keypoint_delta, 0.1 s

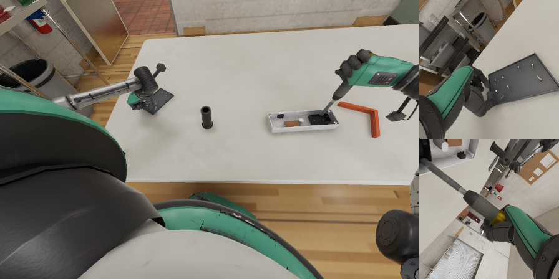R 400 289 416, -4 12 99, -99 10 -5, 0, tips 35 63 103, 19 36 71, 6 35 70, -9 31 65, -22 29 63. L -315 479 437, -3 100 2, 92 3 -40, 2, tips 17 -35 106, 18 -59 108, 7 -43 74, -10 -40 66, -22 -39 60. Base. Head 26 54. Camera 499, -5 88 48, 100 6 0

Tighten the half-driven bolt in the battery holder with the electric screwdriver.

R499516488489483501489482500t499503498i501508485m500508487r499511490l500510485 L500500500504500498495500501t500500500i500500500m500500499r500500500l500500500 B500500500
